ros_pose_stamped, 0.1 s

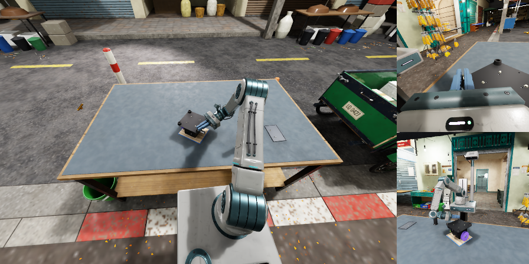R 516 86 142, -42 89 -19, 91 42 -2, 6. Base. Camera -1 142 756, 62 -6 -78, -10 -99 0
pose: {position: {x: 0.5157, y: 0.0860, z: 0.1423}, orientation: {x: -0.418, y: -0.648, z: -0.336, w: 0.540}}
gripper: {position: 0.0060}
base: {forward: 0.0000, left: 0.0000, turn_left: 0.000}

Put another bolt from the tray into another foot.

pose: {position: {x: 0.5148, y: 0.0866, z: 0.1406}, orientation: {x: -0.418, y: -0.648, z: -0.336, w: 0.540}}
gripper: {position: 0.0000}
